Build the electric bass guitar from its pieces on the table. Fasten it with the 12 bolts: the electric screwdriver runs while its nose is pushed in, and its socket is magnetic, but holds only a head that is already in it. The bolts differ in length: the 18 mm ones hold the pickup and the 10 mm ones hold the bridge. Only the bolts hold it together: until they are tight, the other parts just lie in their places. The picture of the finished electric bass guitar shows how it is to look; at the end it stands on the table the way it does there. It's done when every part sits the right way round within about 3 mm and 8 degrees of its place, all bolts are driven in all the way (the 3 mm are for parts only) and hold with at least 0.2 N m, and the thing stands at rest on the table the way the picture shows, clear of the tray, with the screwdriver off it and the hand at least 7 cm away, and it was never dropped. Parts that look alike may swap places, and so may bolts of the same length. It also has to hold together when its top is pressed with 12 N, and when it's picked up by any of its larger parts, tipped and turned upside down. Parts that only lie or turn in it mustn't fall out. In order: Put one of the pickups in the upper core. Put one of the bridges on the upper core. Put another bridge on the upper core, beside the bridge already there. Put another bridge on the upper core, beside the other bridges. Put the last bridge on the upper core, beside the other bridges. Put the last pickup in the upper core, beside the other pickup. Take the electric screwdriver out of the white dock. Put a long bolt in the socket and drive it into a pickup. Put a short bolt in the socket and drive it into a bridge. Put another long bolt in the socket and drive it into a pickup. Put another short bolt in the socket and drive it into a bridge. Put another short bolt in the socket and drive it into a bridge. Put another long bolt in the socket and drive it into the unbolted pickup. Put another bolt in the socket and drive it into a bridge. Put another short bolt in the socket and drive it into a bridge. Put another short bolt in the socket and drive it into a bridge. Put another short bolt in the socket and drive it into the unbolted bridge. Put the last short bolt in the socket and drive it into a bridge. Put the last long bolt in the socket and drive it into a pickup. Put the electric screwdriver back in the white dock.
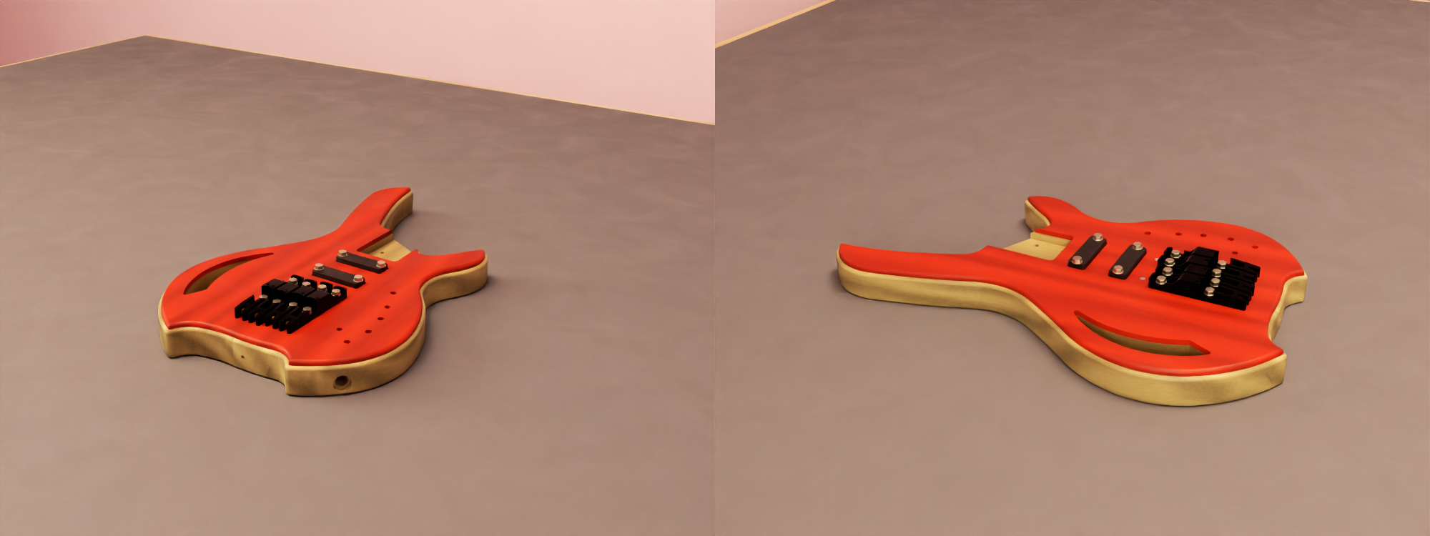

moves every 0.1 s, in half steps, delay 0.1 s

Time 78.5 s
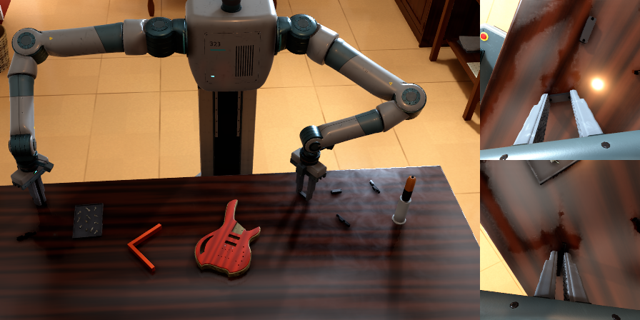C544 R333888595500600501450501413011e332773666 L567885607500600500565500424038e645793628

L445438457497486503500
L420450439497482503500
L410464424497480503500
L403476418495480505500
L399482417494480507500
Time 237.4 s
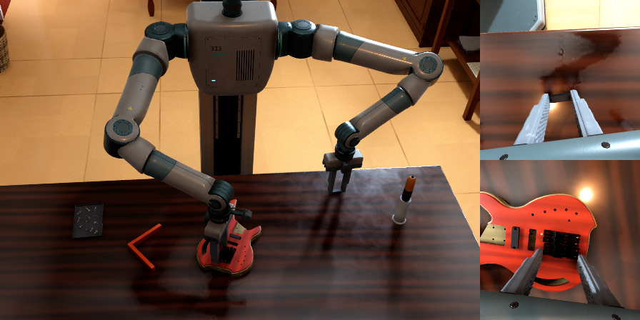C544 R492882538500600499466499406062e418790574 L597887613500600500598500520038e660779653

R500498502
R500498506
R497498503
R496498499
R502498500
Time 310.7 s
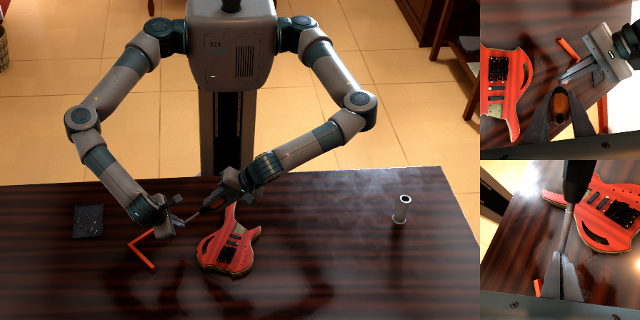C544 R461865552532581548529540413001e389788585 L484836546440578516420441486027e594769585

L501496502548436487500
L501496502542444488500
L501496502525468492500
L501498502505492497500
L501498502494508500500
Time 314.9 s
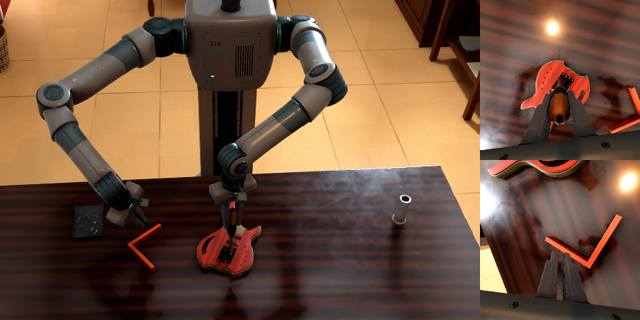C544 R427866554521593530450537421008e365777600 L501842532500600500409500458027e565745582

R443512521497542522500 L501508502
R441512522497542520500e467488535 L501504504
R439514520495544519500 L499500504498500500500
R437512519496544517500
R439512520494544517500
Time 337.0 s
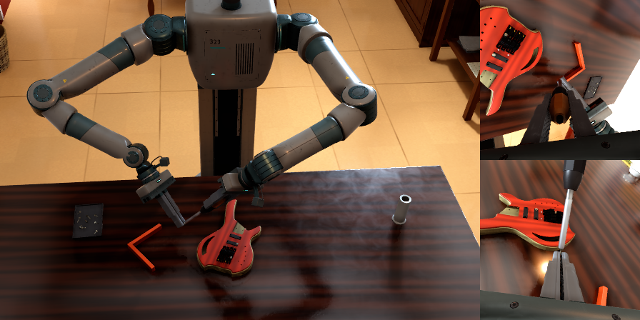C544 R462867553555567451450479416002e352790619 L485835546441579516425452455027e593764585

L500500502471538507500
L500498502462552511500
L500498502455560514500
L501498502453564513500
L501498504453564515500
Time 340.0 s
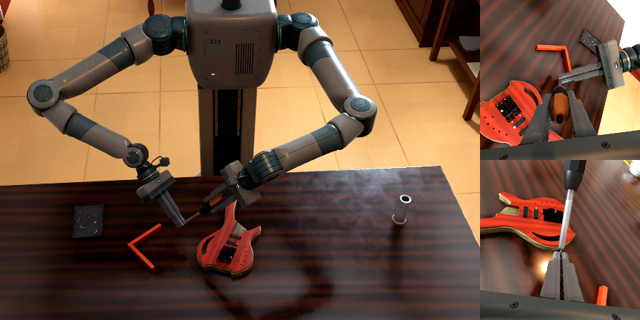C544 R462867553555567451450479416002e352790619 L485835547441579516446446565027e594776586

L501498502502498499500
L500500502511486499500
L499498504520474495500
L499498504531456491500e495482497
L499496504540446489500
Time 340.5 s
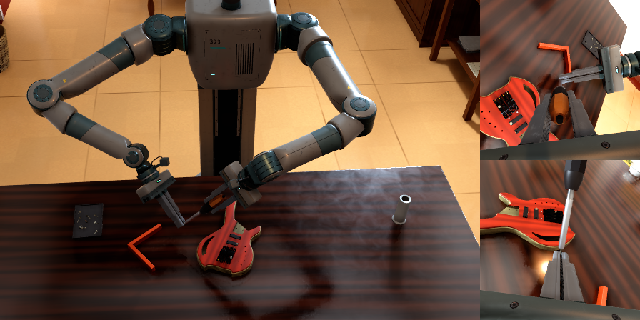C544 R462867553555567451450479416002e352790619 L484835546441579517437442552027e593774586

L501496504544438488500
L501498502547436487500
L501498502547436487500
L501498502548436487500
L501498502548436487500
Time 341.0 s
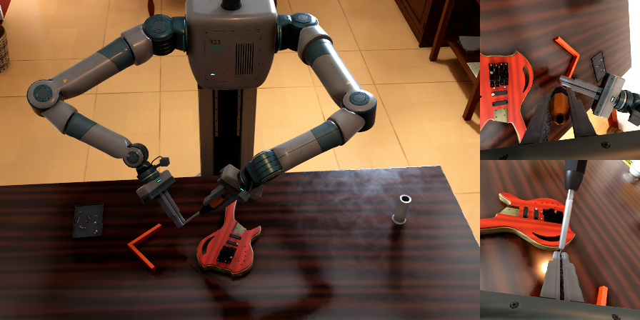C544 R462867553555567451450479416001e352790619 L484835546441579516420441498027e593769585

L501498502548436487500
L500498502547436487500
L499498504542442488500
L499500504524466494500
L499500504504492499500
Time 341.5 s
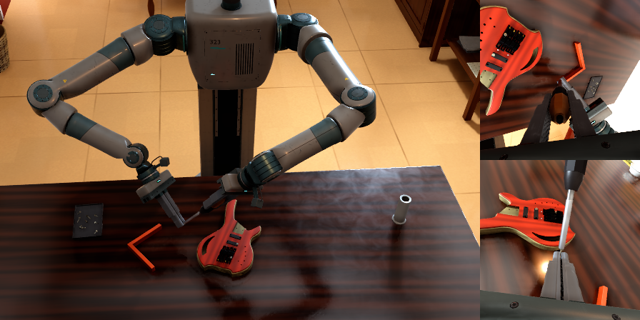C544 R462867553555567451450479416001e352790619 L484835546441579516427456448027e592765585

L501500502493508502500
L501500502491512502500
hold
hold
hold
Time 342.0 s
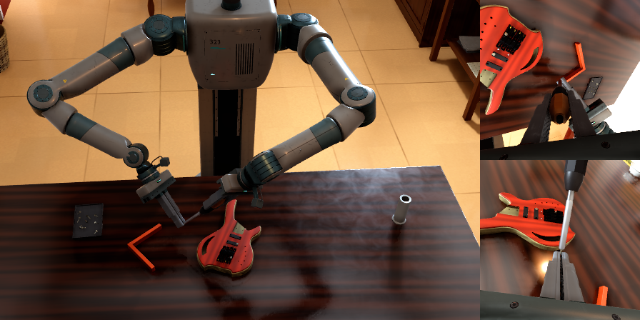C544 R462867553555567451450479416002e352791619 L484836546441579516425454453027e592765585

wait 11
L501498504
L501498504496506501500
L501498504489518503500
L501498502478534507500
L501500502467548510500
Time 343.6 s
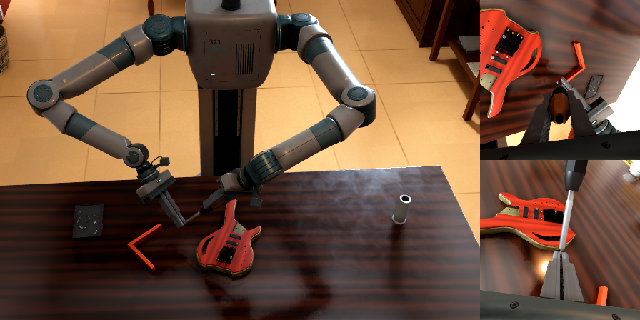C544 R462867553555567451450479416002e352790619 L484835546441579516422450462027e592766585

L501498504458558512500
L501498504453564513500e500524500
L501498504453566515500
L501498504453566513500
L501496504453564513500
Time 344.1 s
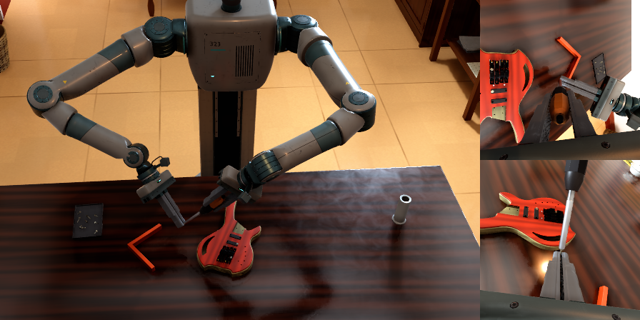C544 R462867553555567451450479416002e352792619 L484835546441579516422439516027e593771585

L501498504453564513500
L501500504453566515500
L501498502453566513500
L501498502465550510500
L501498504484522504500
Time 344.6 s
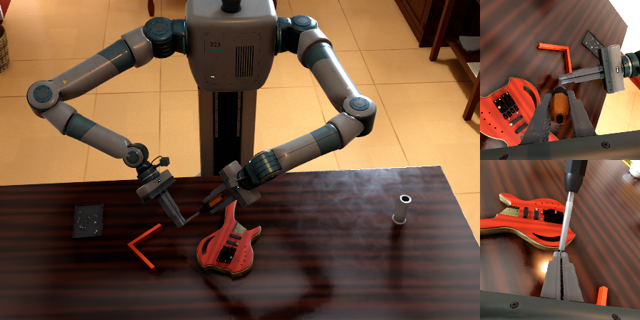C544 R462867553555567451450479416001e352791619 L484835547442580516447448566027e593776586

L501498504502500500500
L501498504509490498500
L501498504509492498500
hold
L501498504502498500500
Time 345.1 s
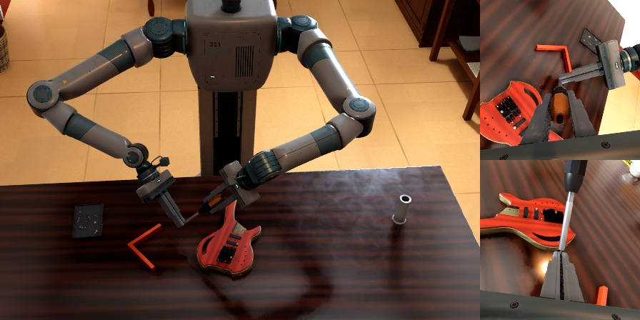C544 R462867553555567451450480416002e352791619 L484836547442580516445447564027e593776585

hold
hold
hold
hold
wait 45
R501496502498500500515
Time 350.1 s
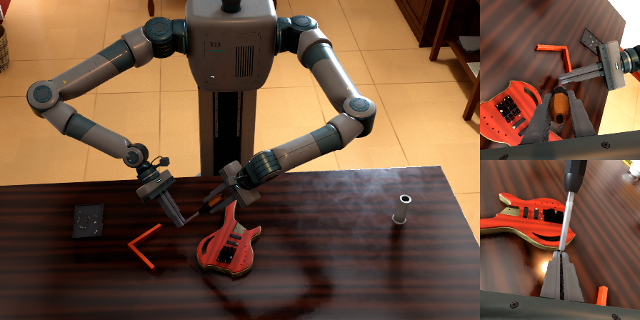C544 R462867553555567451450479416002e352791619 L484836547441580516445447564027e593776586

R502498500498500500508
R501500502
hold
hold
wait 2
R491492510502502500500 L508488500500500498500
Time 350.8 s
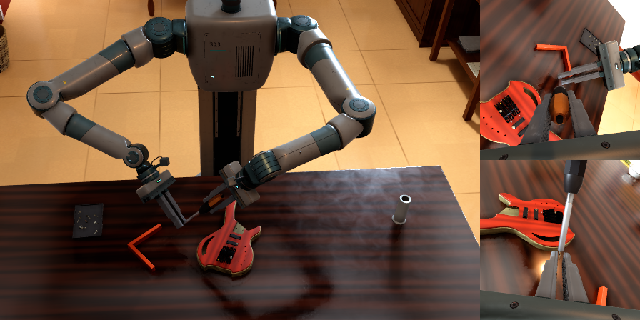C544 R462867552555567450450479416009e352792619 L484836547441579516445446564027e593776585

R474484520506504501500 L519476497499500496500
R452482527514508501500 L530470495496500484500
R431486530524516502500 L535472499492500473500
R419492529531522501500 L538482505488500464500
R411498527534526502500e473450533 L538490512487500460500
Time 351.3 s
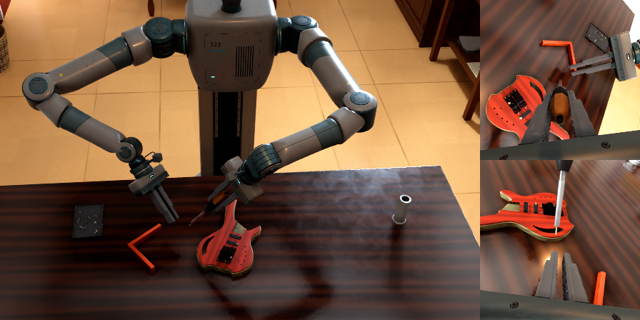C544 R452864557551573454444488418009e347785626 L489832546452587514439456566027e592767585

R408504522536528505500 L539500516488500458500
R409508519535530507500 L539508516488500456500
R409512517535530507500 L535516515488500456500
R407514516535532507500 L530522512486500455500
R405516516535532509500 L525524508487500460500
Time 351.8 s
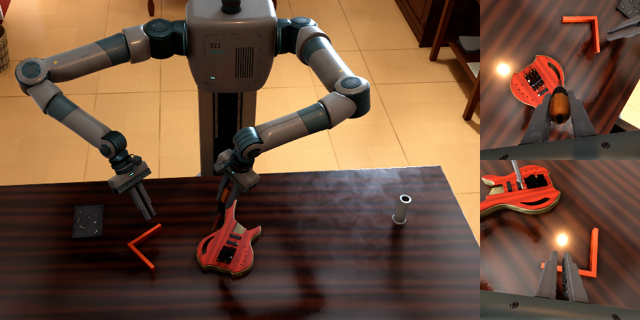C544 R432867561540585464427505431009e342778633 L496835549482598505429483568027e584755584

R406516514533534510500 L517522504488500464500e435468490
R406516512531534510500 L514520503492500475500
R406516512530534512500 L510520502
R406518514530536514500 L507520504
R408516512528536513500 L503514503
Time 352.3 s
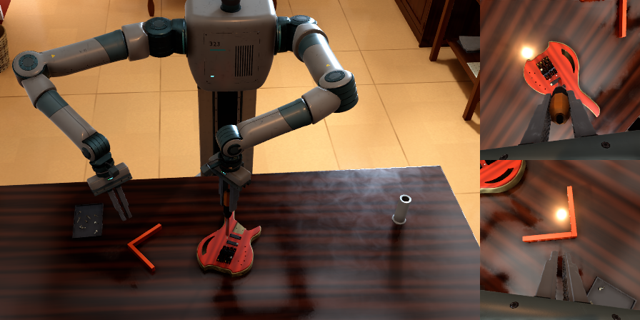C544 R412871563526594477412513454009e340775637 L498840549499600500428500569027e576751582

R408516514527536515500 L501508502
R406520514525536515500
R405524516525538516500
R408526514522538518500
R416530514522536518500
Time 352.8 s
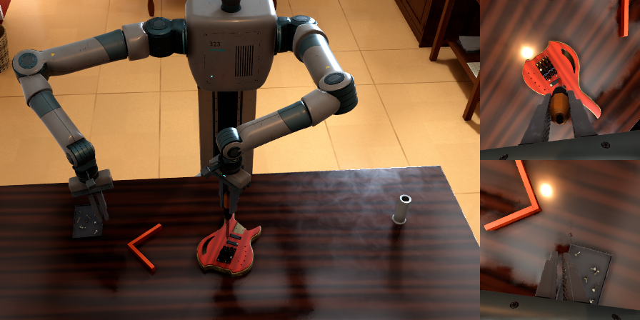C544 R392875565512599490402510481009e340775638 L498841549499600500428499569027e575752582

R422536514520536517500
R441542512517530516500e514506468
R463546507511522513500
R483536504506512510500
hold
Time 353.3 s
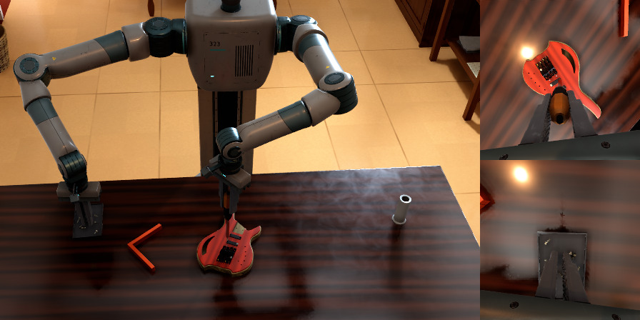C544 R380884567501600500400501502009e342777633 L498841549499600500428499569027e575752582

hold
hold
hold
R501498502
hold
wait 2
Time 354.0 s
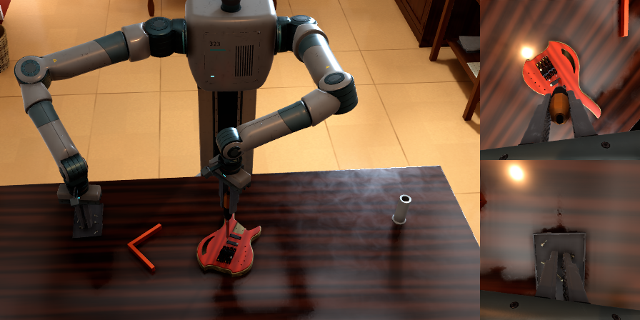C544 R380885567500600500400500502009e342777632 L498841549499600500428499569027e575752582

hold
hold
hold
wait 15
L503502503
L503506505
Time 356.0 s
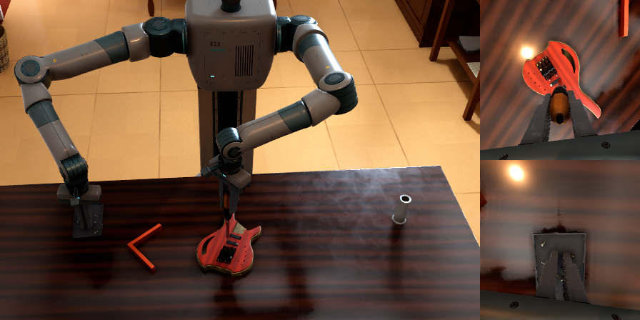C544 R380885567500600500400500502009e342777632 L498842549499600500428499569027e575752582

L503508505
L503506503
L501504502
L501504502
hold
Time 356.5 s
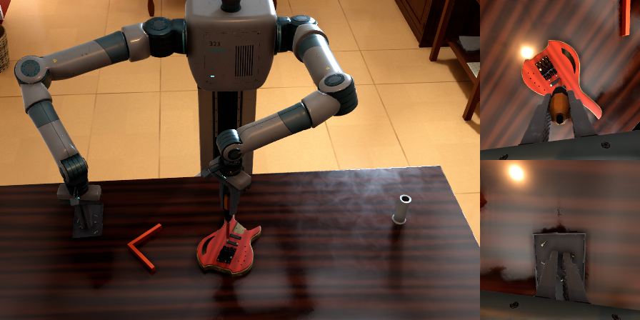C544 R380885567500600500400500502009e342777632 L499844549499600500428499569027e576753582

hold
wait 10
L501498502
L501502502
L501506502
L501508502
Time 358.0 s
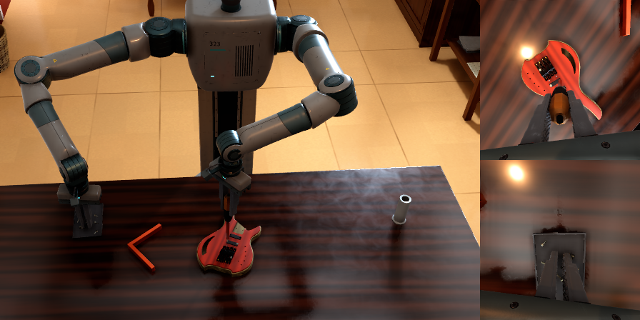C544 R380885567500600500400500502009e342777632 L498845549499600500428499569027e575754582

hold
L500500500
L500498500
L500500500
hold
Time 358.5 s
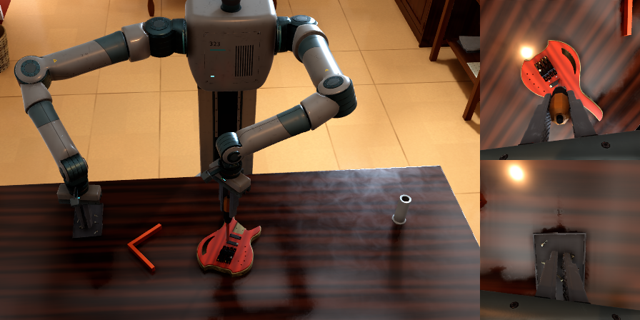C544 R380885567500600500400500502009e342777632 L498846549499600500428499569027e575755582

L501500502
hold
hold
hold
hold
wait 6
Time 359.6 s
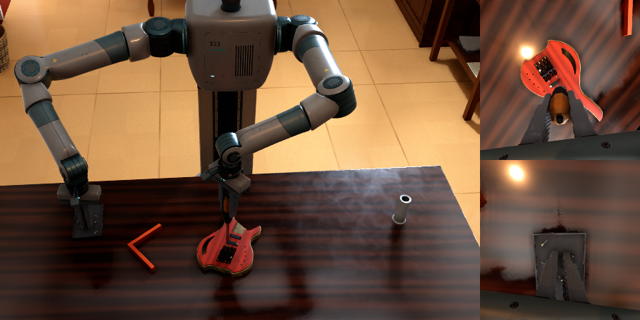C544 R380885567500600500400500502009e342777632 L498846549499600500428499569027e575755582

hold
L503498503
hold
L505498505
L504498507
L501498504
L498498500
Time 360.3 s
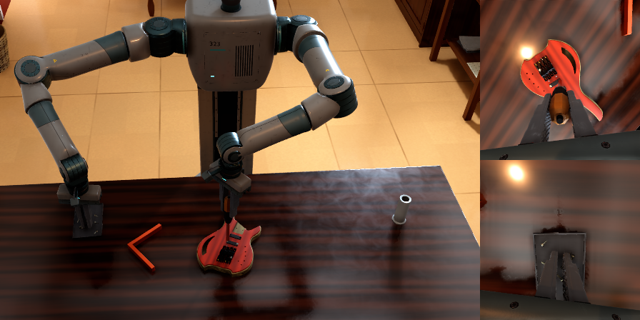C544 R380885567500600500400500502009e342777632 L499846550499600500428499569027e576755582

L502498500
hold
L503498505
L501498504
L500498502
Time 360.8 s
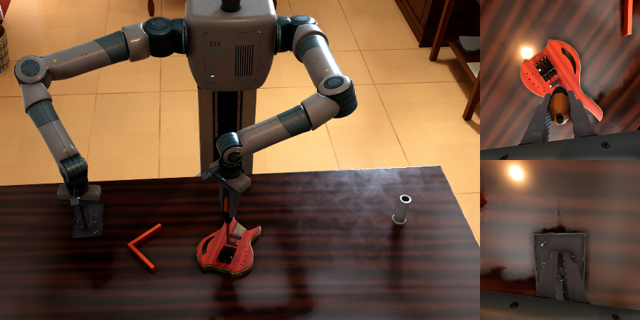C544 R380885567500600500400500502009e342777632 L499846550499600499428500569027e575755582

L500498498
L502498500
L503498505
hold
hold
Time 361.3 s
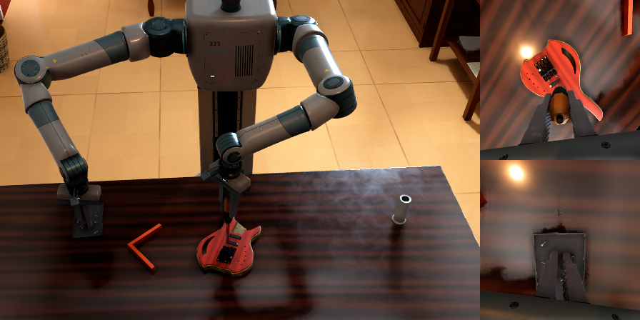C544 R380885567500600500400500502009e342777632 L498846550499600499428500569027e575755582

hold
hold
hold
hold
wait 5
R503496503500508498500 L501500502
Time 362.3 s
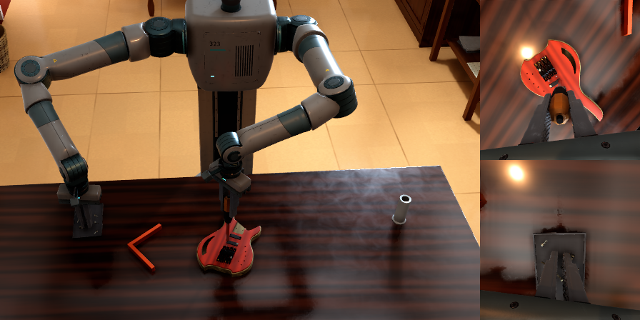C544 R380885567500600500400500502009e342777632 L499846550499600499428500569027e575755582

R505496503499520496500 L501504502
R507494504500532494500 L501508502
R507494504500540492500 L501510502
R509494504500544492500 L501510502
R512496503500546490500
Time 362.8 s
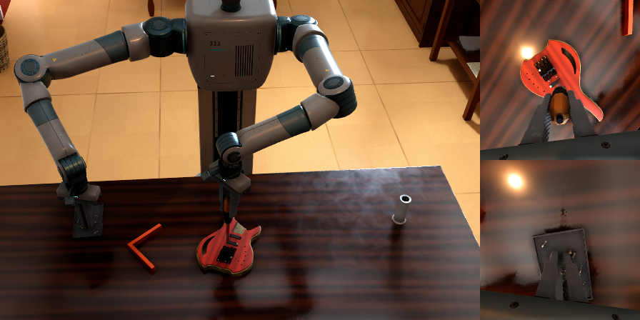C544 R381885567504600500403504524009e341778634 L498847550499600499428500569027e575755582

R514496503500546490500 L503508503
R511494505500546490500
R511494507502546490500
R511494507502546490500
R511494505505546489500 L501508502
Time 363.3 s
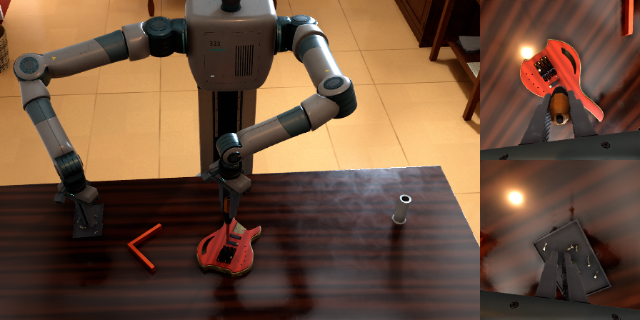C544 R383884568511599498417511555009e340778637 L499847550499600499428500569027e575755582

R509494504505546489500
R511494505505548489500
R511496505505548489500
R513494505507546489500
R511494505507546489500
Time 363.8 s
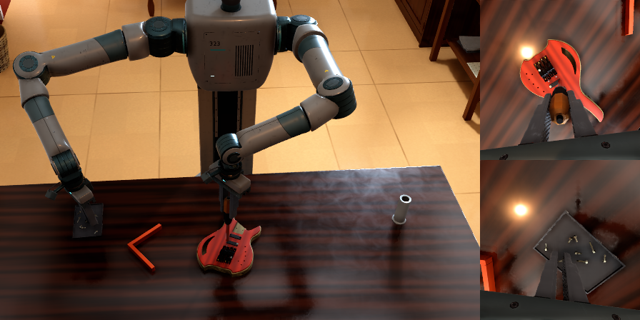C544 R385884569519598497441514580009e339778639 L498847550499600499428500569027e575756582

R511494505509546490500e500496502
R511494505509546490500
R511496505509546490500
R511496507509544488500 L501508502
R511496505509544488500
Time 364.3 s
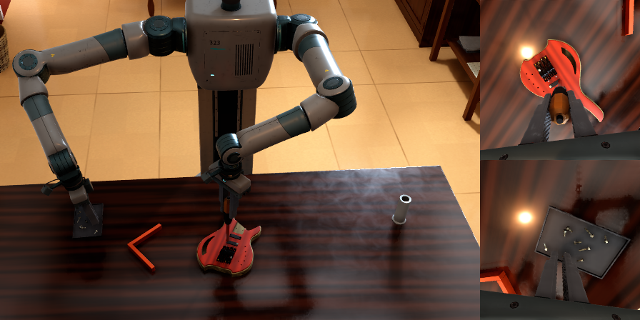C544 R387883569525597496472512595009e339777641 L498847550499600500428500569027e575755582

R511494505511544488500
R511494505511546488500 L503508503
R511494505513546489500
R509496504511542488500
R509500504511536490500
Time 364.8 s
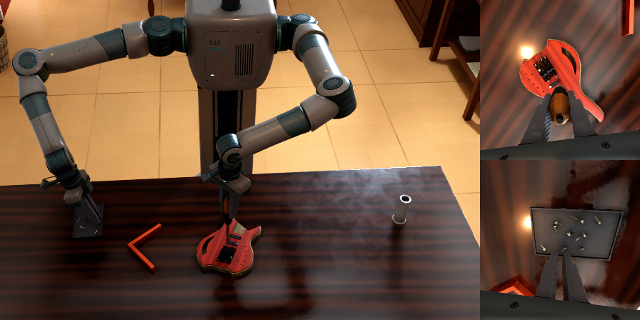C544 R389882570531595494505504600009e338778643 L498848550499600499428500569027e575755582

R505504503508524494500
R506506501505514497500
R504506501
R502506500
hold
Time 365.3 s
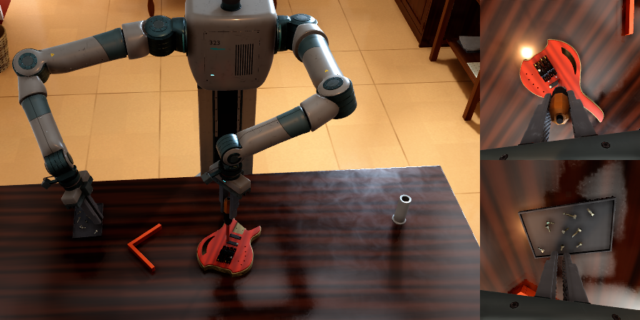C544 R390884570534594494516500599009e338778643 L499848550499600500428500569027e575756582

hold
R501500502 L501508502
hold
hold
hold
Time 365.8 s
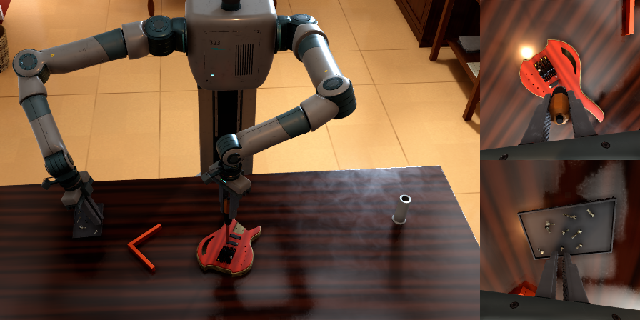C544 R390884570533594494516500599009e338778643 L498848550499600500428500569027e575756582

L503508505
L503508503
hold
hold
L501508502
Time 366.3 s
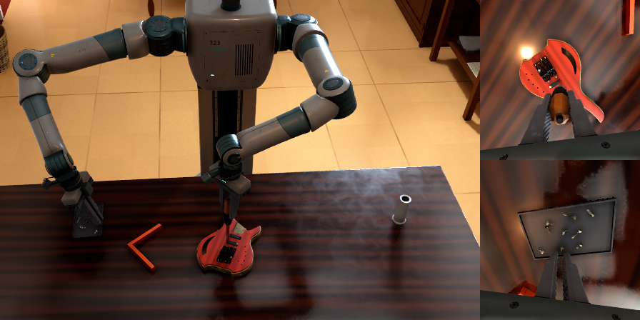C544 R390885570533594494516500599009e338778643 L499848550499600500428500569027e575756582

hold
hold
hold
hold
hold
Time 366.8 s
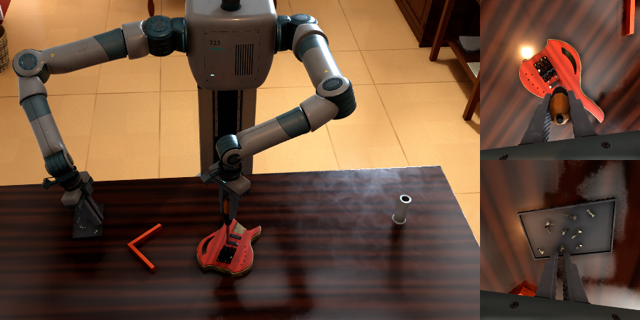C544 R390885570533594494516500599009e338778643 L498848550499600500428500569027e575756581

hold
hold
hold
hold
L503502503
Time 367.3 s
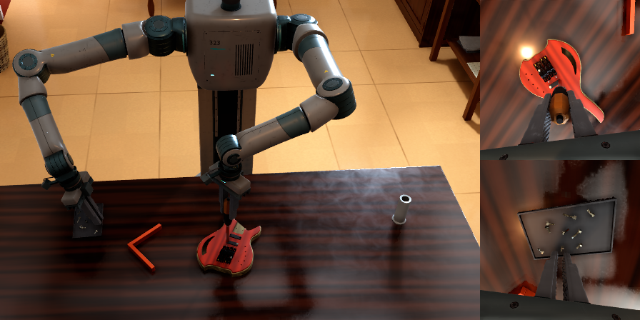C544 R390885570533594494516500599009e338778643 L498848549499600500427500568027e575756581

L503496503
L503494503
hold
hold
hold
hold
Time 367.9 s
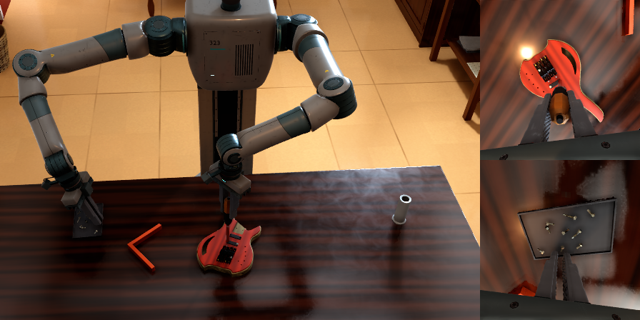C544 R390885570533594494516500599009e338778643 L499848550499600500428499569027e575755582

hold
hold
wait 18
R501500502
R501504502
R503508503
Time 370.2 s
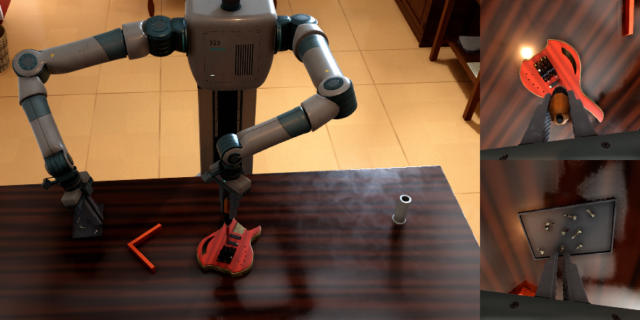C544 R390885570533594494516500599009e338778643 L499848550499600500428499569027e575755582

R503510503
R501508502
R501506502
R501504502
hold
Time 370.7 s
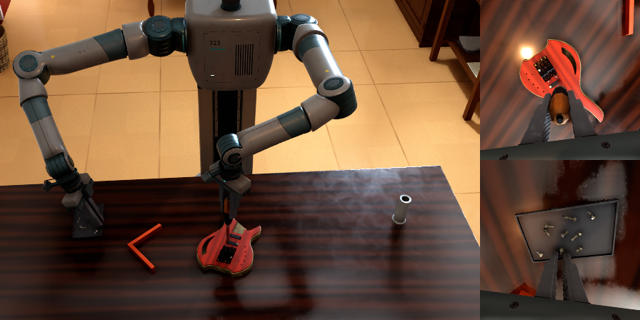C544 R390887570534594494516500599009e338779642 L499848550499600500428499569027e575755582

hold
R501500502500500500491
hold
hold
hold
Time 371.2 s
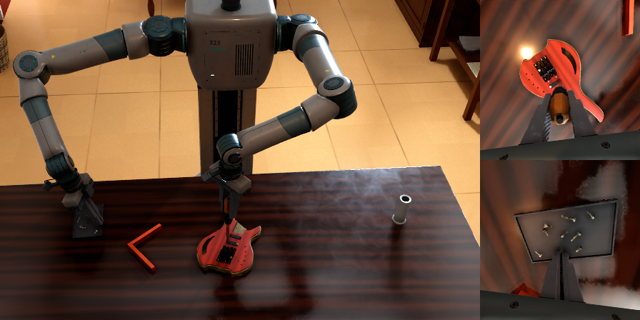C544 R390887571534594494516500599002e338779642 L499848550499600499428499569027e575755582

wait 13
R502492500498496500500
R504480501498488500500
R510468500496476499500
R520462503494466499500
R530466503492458498500
R537470501492454498500
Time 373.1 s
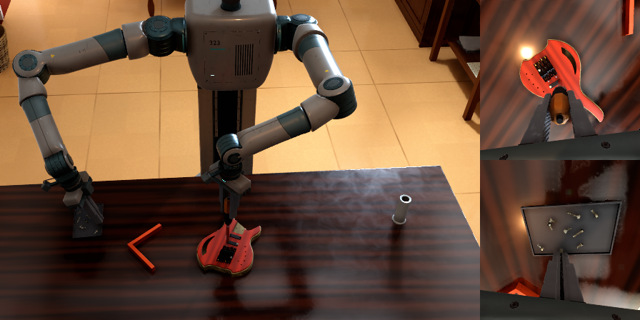C544 R391883571535594497502503600002e338778642 L499848550499600499428500569027e575755582

R544476499492452498500
R546480499493452496500
R548484499491452496500
R548486499491452494500
R548488499489452493500
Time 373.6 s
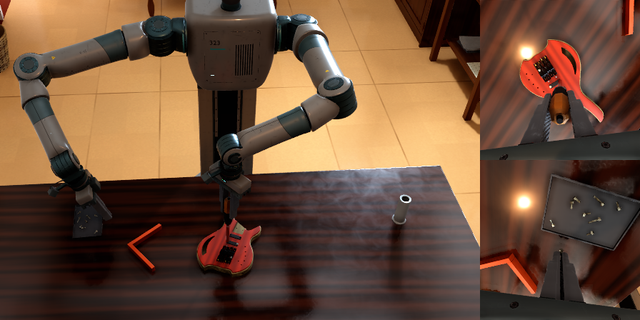C544 R400878570537593504468509594002e341779636 L499848550499600500428499569027e575755582

R548490499489452493500
R548490499489452493500
R548492499489452493500e520506460
R548492498490452491500
R548494499490452491500
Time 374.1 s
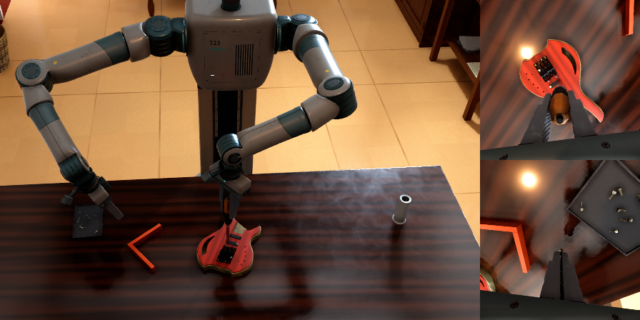C544 R410877570539592510438518577002e344781630 L499848550499600500428499569027e575755582

R547494501490454491500
R549496502490454491500
R548496499488454489500
R549496500489454487500
R548496499489454487500
